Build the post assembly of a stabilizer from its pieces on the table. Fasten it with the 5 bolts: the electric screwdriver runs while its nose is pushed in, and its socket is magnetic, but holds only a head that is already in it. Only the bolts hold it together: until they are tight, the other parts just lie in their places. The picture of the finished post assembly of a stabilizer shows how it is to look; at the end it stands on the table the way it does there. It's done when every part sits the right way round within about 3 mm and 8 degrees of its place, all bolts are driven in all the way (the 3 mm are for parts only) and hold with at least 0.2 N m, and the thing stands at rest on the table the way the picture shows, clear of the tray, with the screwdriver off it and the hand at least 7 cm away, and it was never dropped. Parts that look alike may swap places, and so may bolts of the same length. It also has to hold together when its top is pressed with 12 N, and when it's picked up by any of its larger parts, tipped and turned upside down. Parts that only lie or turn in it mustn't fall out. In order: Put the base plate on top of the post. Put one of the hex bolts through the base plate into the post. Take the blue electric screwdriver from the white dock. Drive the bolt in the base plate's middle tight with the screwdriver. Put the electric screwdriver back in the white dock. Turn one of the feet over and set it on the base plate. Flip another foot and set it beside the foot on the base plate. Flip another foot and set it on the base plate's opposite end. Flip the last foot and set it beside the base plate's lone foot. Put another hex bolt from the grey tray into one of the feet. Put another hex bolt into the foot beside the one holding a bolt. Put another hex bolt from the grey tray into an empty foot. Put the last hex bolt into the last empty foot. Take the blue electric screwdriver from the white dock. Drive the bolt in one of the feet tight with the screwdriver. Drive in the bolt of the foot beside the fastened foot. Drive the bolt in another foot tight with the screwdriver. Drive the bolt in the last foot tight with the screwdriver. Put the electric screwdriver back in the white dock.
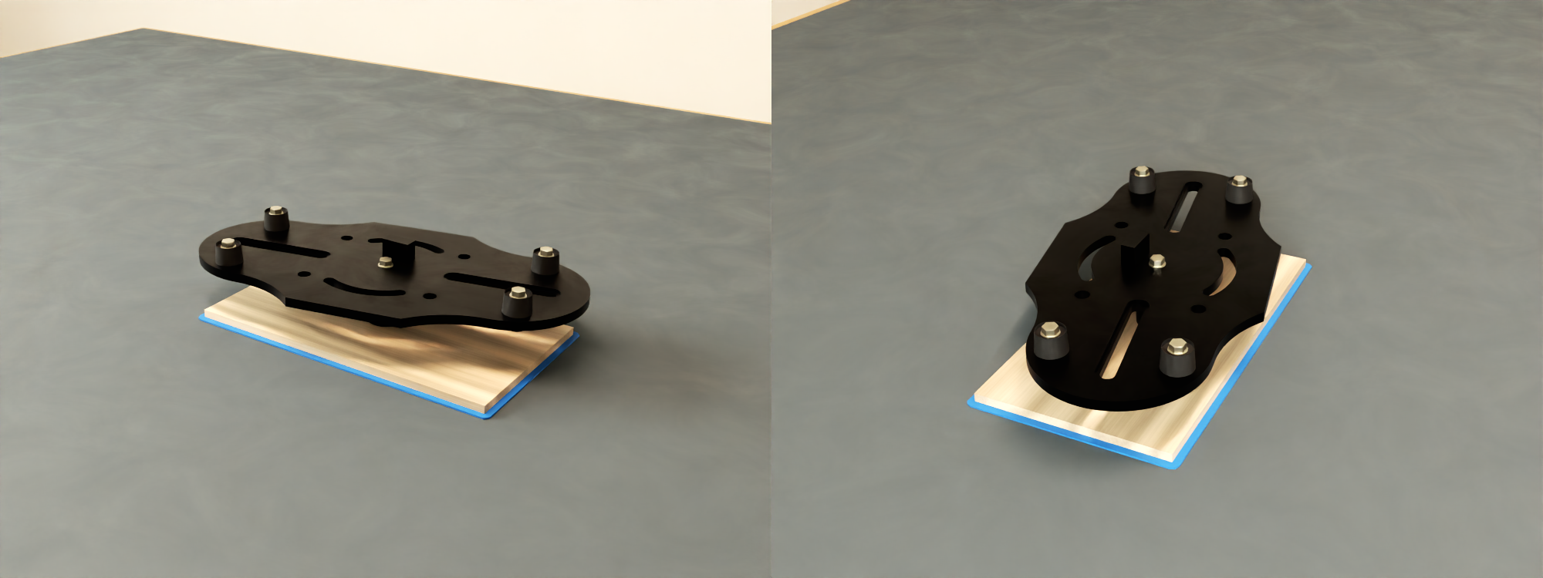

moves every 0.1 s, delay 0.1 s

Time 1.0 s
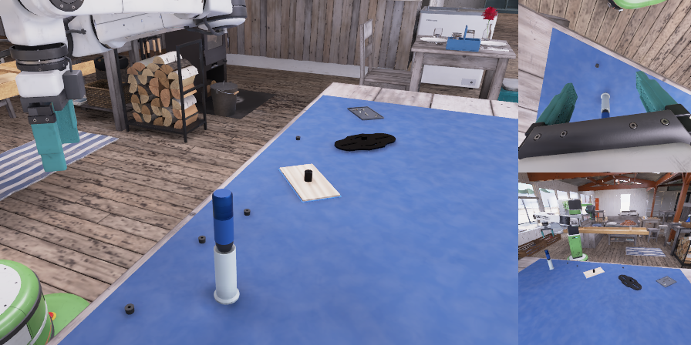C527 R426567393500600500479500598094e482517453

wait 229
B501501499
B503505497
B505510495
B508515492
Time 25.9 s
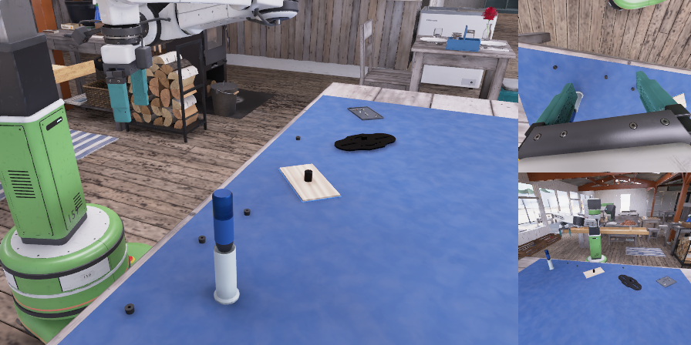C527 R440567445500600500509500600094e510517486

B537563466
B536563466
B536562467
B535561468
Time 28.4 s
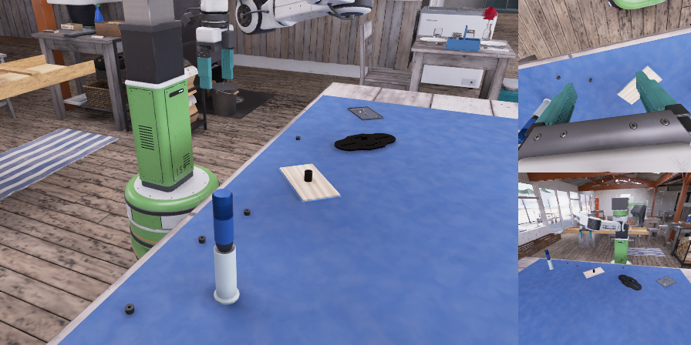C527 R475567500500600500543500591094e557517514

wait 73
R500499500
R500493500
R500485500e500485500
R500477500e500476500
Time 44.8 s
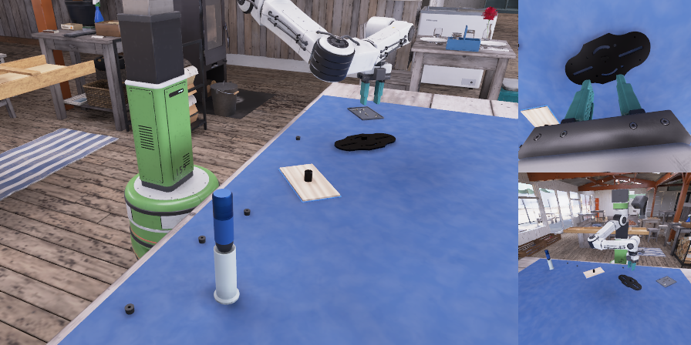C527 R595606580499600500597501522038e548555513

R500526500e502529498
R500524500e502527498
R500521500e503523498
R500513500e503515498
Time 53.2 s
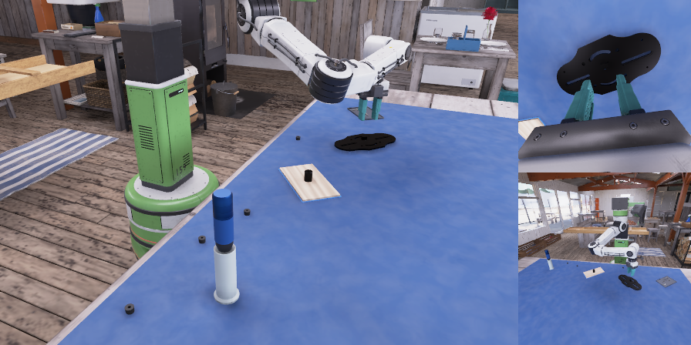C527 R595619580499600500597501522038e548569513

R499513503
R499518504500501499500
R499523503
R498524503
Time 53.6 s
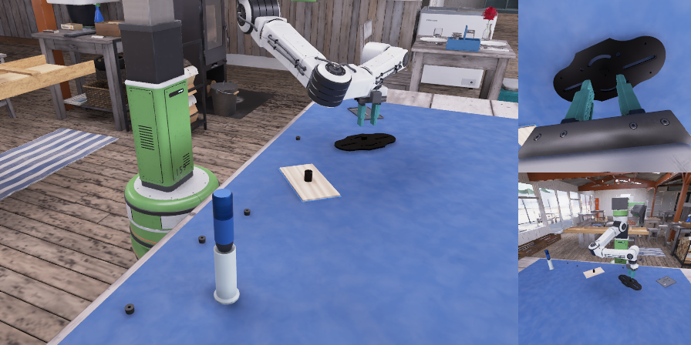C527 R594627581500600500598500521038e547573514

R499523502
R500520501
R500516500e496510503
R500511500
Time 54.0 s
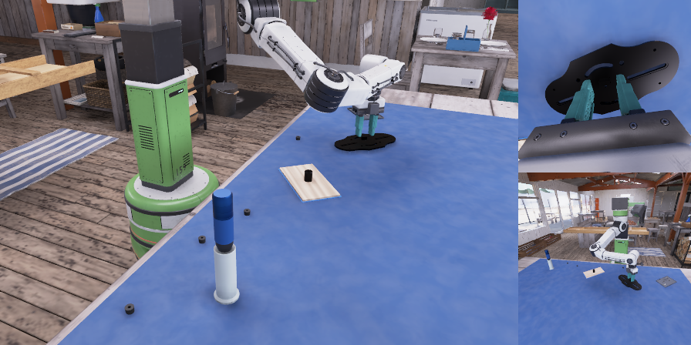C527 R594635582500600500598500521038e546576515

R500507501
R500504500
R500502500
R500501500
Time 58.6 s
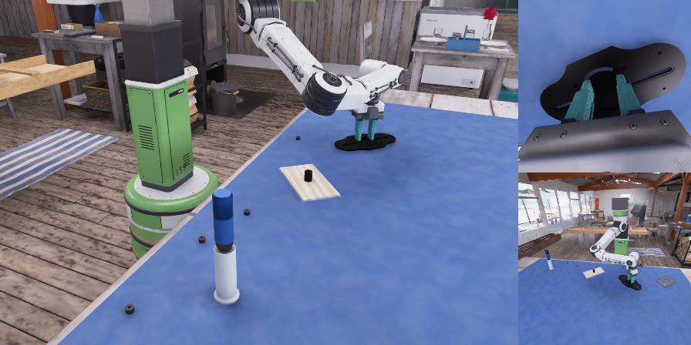C527 R594638582500600500598500521036e545578516

hold
hold
hold
hold
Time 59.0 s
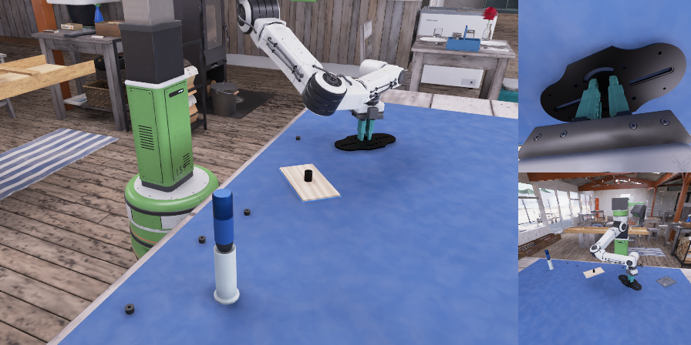C527 R594638582500600500598500521017e545578516

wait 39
R500499500
R499498500
R499495499500501500500
R499491499500502500500
R498487497500504500500
R495483493500507500500
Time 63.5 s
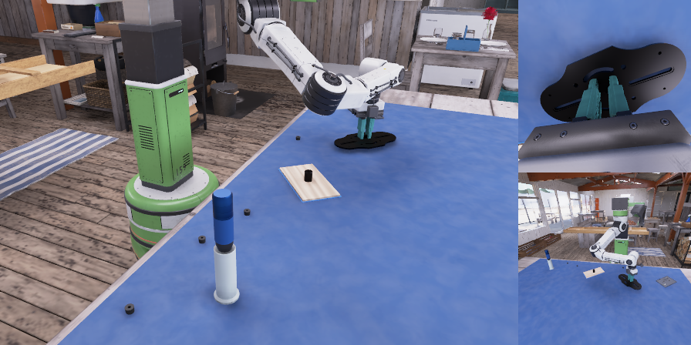C527 R594636582500600500598500519017e545578515

R491479487500510500500
R487477482500514500500
R482477476500517501500
R479477469499520501500e471483478
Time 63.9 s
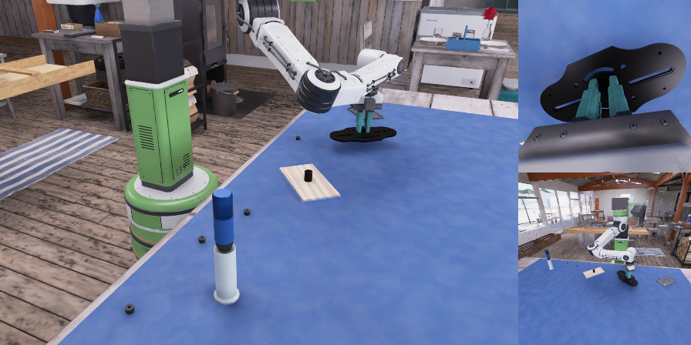C527 R590628576500600500600500502017e540575511

R475479464499522500500
R472483460500523500500
R470487458500524500500
R469489456500524501500
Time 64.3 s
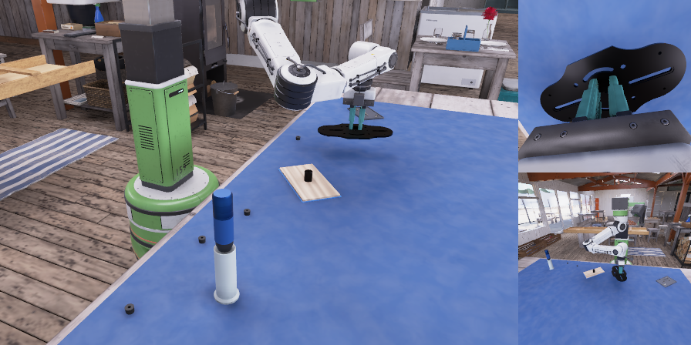C527 R579620560500600500596500470017e524570502

R467490456500524501500
R466491456500524500500e440480490
R466493456499524500500
R466495455499524501500
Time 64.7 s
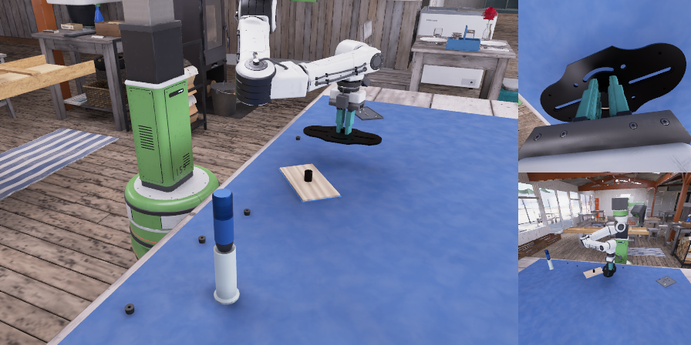C527 R565617542500600500579500439017e499566497

R467497456500524501500
R467500456500524500500
R469503458500523500500
R472507462499520500500
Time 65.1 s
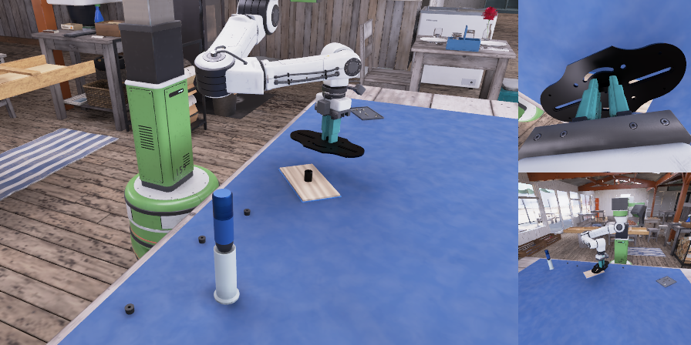C527 R551617523500600500553500415017e475562500

R476508468499517500500
R481508475500514500500
R486507482500511500500
R491505488500507501500
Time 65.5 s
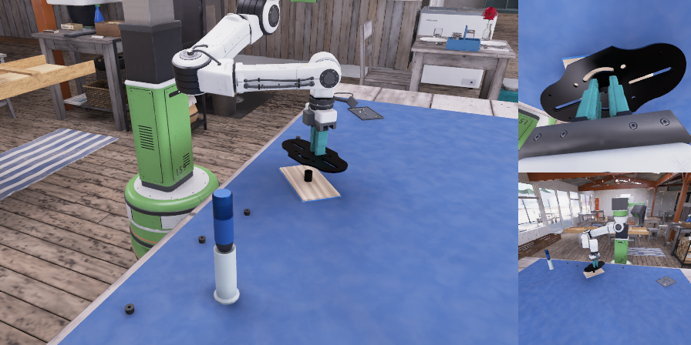C527 R542621510500600500531500405017e459562507

R494503493500504501500
hold
hold
hold
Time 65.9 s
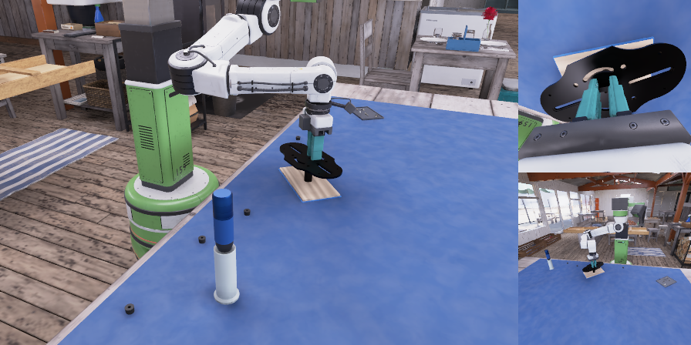C527 R540622508499600500527500404017e458562507

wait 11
R500500500
R500502500
R500505500
R500508500e500508503
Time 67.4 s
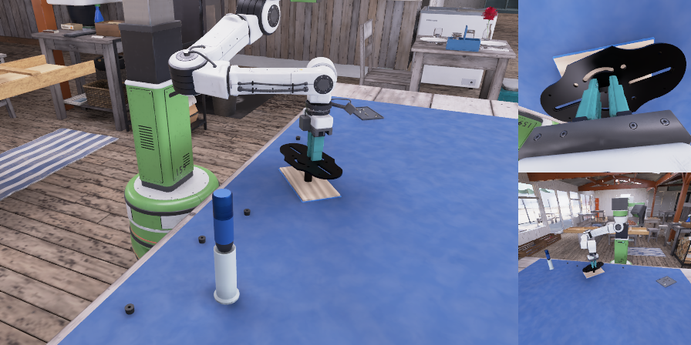C527 R540623508499600500527500404017e458563507

R501510500
R501511500500501500500
R500510500
R500509500
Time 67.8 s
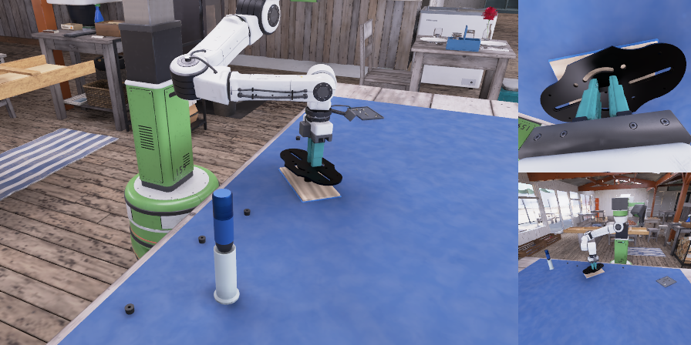C527 R540627508499600500527500404017e458566508

R500506500
R500504500
R500502500
R500501500
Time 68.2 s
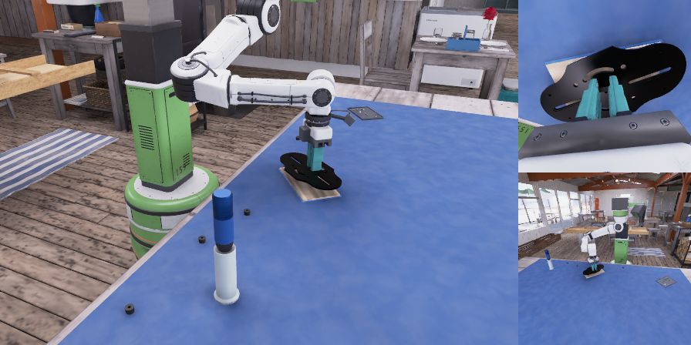C527 R540630508499600500526500404017e458567509

R500500500
hold
hold
hold
hold
hold
hold
hold
hold
hold
hold
hold
hold
hold
hold
R499501499
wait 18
R499502499500500500517
hold
hold
hold
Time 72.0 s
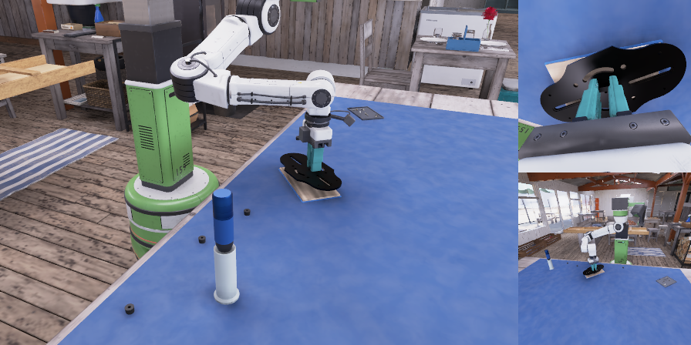C527 R540631508500600501527501404017e458567509

hold
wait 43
R500500500
R500499500
R499497500
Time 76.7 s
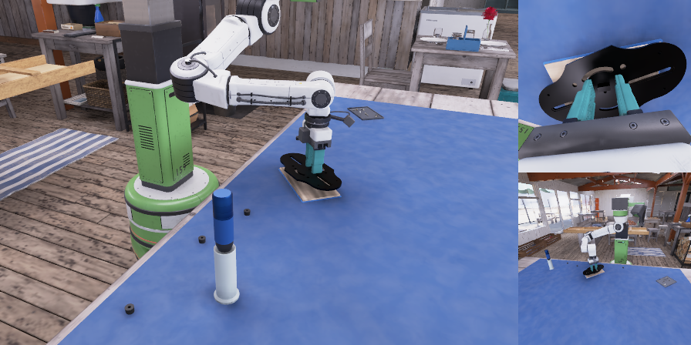C527 R540631508500600500526500404034e458567509

R500494501499499500500
R501491502499498501500
R503488507500497502500
R505485512500495502481
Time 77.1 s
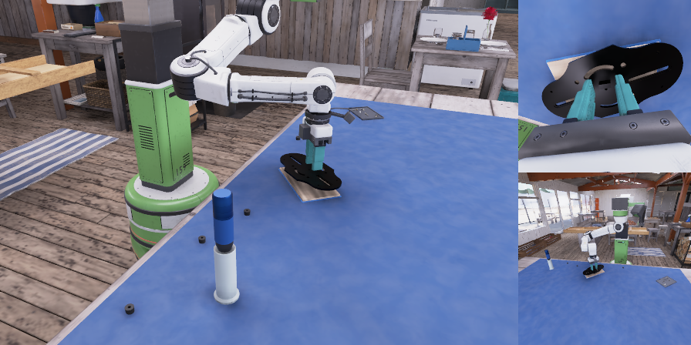C527 R540628509499600500528500404034e458566508

R509482519499492503500
R511481526498490504500e524492486
R515483534498488505500
R518484539497487505500e546487480
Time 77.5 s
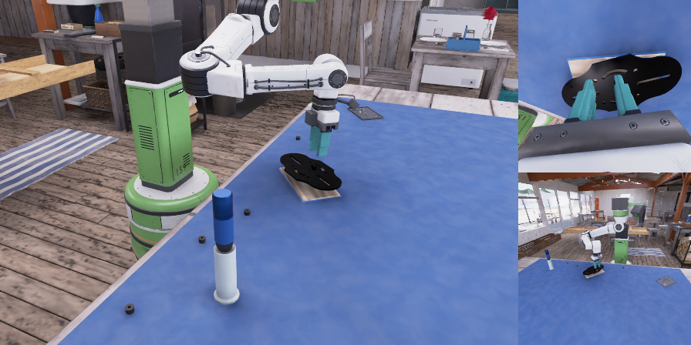C527 R544621517494600497540500408027e465562504

R522487544497485505500e559477478
R522489548497485506500e572469479
R522491549497485506500e579474486
R521492549496485505500e584475495
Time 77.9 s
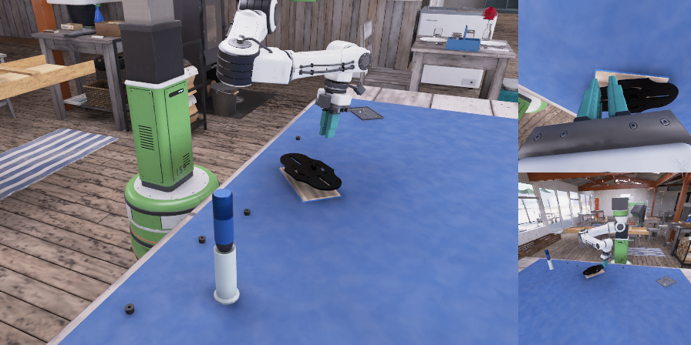C527 R553616536487599490558499419015e489554495

R522493549496485505500e587481505
R524494549496485505500e589485515
R525496549496485504500e589484525
R524496549496485504500
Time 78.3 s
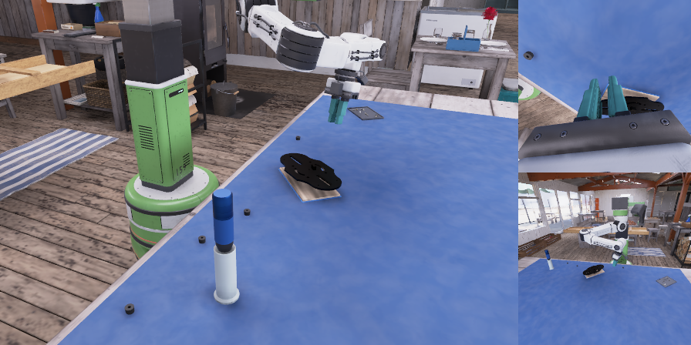C527 R563613556483597481575499433015e525545497

R524497549495484504500e580484542
R524498549495484504500e574484550
R524499548495485503500
R524500547495485503500e558488558
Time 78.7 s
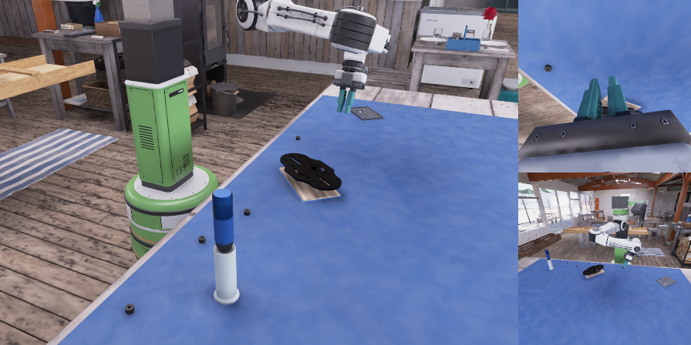C527 R573612577483594470588500452015e559538514

R525500548494485502500
R526501548494485502500
R525502548494485502500e536493565
R525503548494484501500e531485569
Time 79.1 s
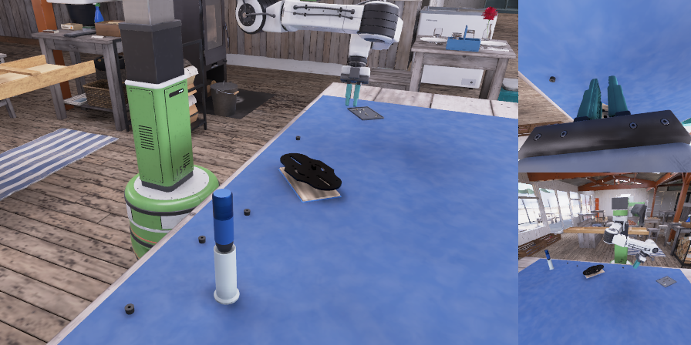C527 R585613599488590457597500474015e585535546

R526503548494484500500
R526505547494485500500
R526505547494485500500
R527504548494484500500
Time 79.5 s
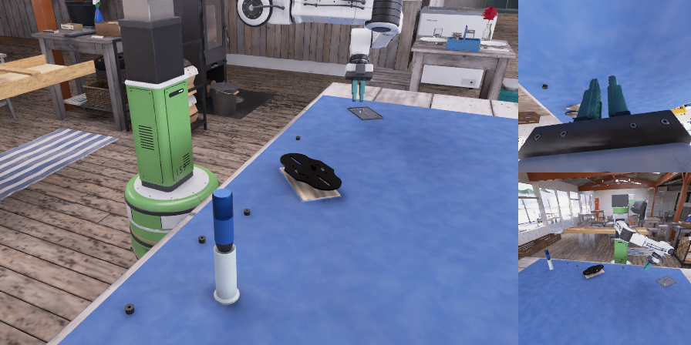C527 R594614617497585448600500494015e592533567

R526507548494484499500
R525509546494485499500
R523511542495486499500e496512552
R521513538495487499500
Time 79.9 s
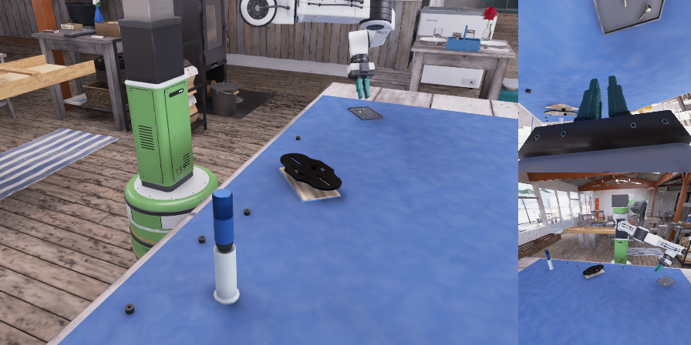C527 R605617636509580441599500516015e593535593

R518513531496489498500
R514511525497492498500
R510511517498494499500
R507508511499496500500
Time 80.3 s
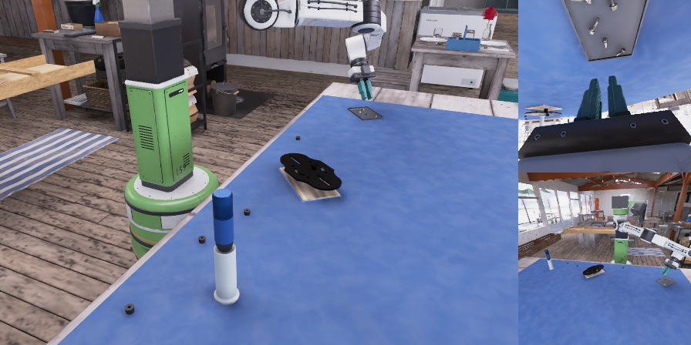C527 R612623650519576438595500530015e589541613

R504504505
R501501502500499499500
hold
hold
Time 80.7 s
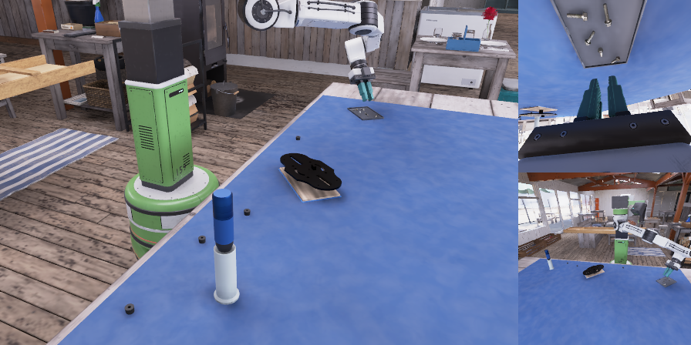C527 R613624651521576438595500532015e589542615

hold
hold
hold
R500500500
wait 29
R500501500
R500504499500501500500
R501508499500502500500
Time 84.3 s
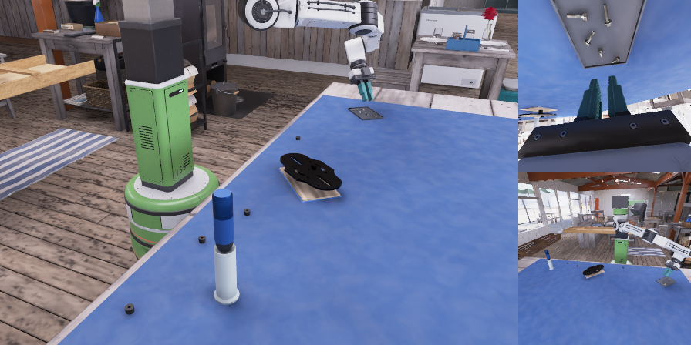C527 R613625651521576439595500532015e589542615

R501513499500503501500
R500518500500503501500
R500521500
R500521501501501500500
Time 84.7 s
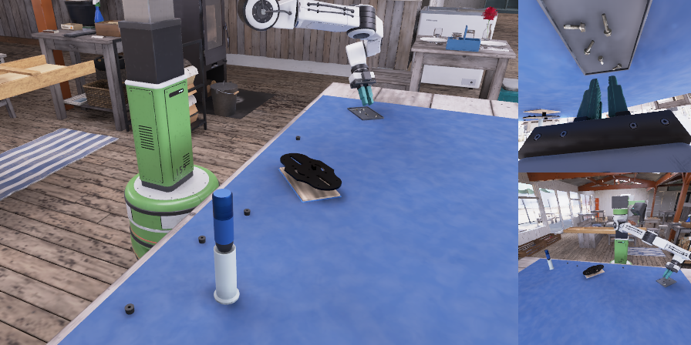C527 R613630651518576438596501528015e588546616

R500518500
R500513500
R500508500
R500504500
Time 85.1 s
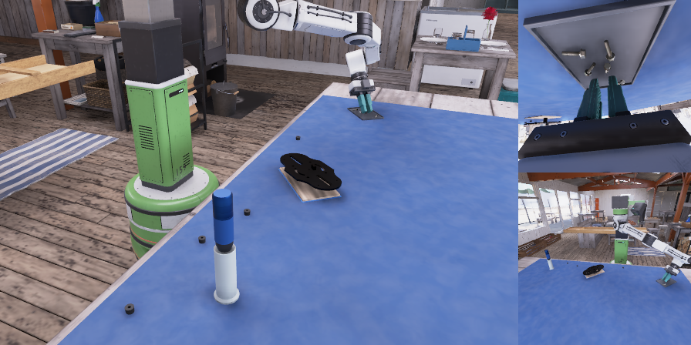C527 R614637651517577438596501527015e586551618

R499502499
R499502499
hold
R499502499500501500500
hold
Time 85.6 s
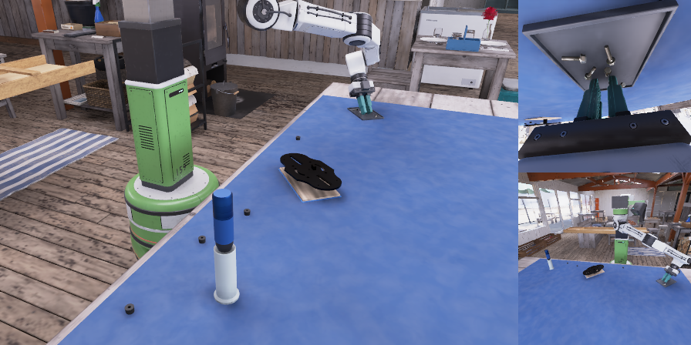C527 R614638651517577438596500527015e586551618

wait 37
R500500500
R500498500500499500500
R500495500500496500500
R501492499500493500500
